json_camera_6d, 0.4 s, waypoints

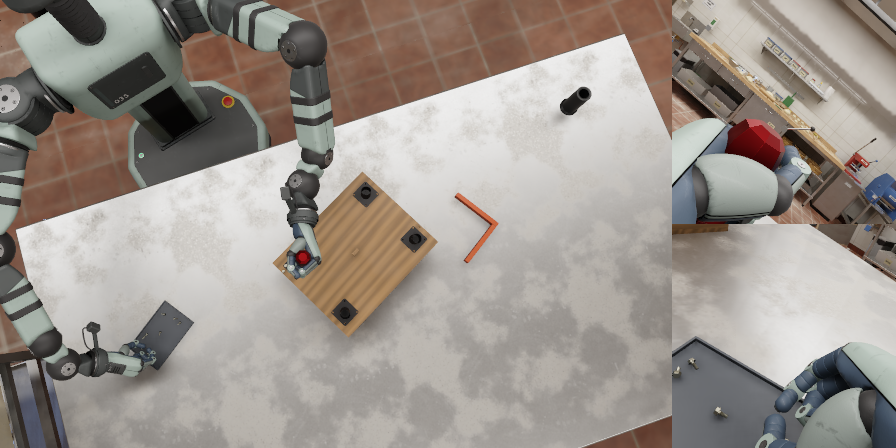R -469 306 1355, 26 -27 92, 82 56 -7, 0, tips 15 31 91, 15 48 92, 5 36 62, -8 34 56. L -96 107 1082, -60 77 -22, -80 -58 15, 0, tips 31 -55 86, 16 -29 61, 4 -28 60, -7 -25 56. Base. Camera 1418, 0 -15 -99
{"right": {"position": [-0.469, 0.306, 1.355], "rotation": [0.501, -0.780, -0.374, 0.824, 0.562, -0.067], "gripper": 0.000, "thumb": [0.015, 0.031, 0.091], "index": [0.015, 0.048, 0.092], "middle": [0.005, 0.036, 0.062], "ring": [-0.008, 0.034, 0.056]}, "left": {"position": [-0.096, 0.107, 1.082], "rotation": [0.009, -0.263, -0.965, -0.802, -0.579, 0.150], "gripper": 0.000, "thumb": [0.031, -0.055, 0.086], "index": [0.016, -0.029, 0.061], "middle": [0.004, -0.028, 0.060], "ring": [-0.007, -0.025, 0.056]}, "base": [0.000, 0.000, 0.000]}

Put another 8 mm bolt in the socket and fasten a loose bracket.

{"right": {"position": [-0.467, 0.304, 1.356], "rotation": [0.500, -0.780, -0.376, 0.827, 0.559, -0.060], "gripper": 0.000, "thumb": [0.015, 0.031, 0.091], "index": [0.015, 0.048, 0.092], "middle": [0.005, 0.036, 0.061], "ring": [-0.008, 0.034, 0.056]}, "left": {"position": [-0.097, 0.107, 1.081], "rotation": [0.008, -0.261, -0.965, -0.802, -0.579, 0.150], "gripper": 0.000, "thumb": [0.028, -0.063, 0.081], "index": [0.017, -0.037, 0.044], "middle": [0.004, -0.038, 0.049], "ring": [-0.008, -0.035, 0.043]}, "base": [0.000, 0.000, 0.000]}
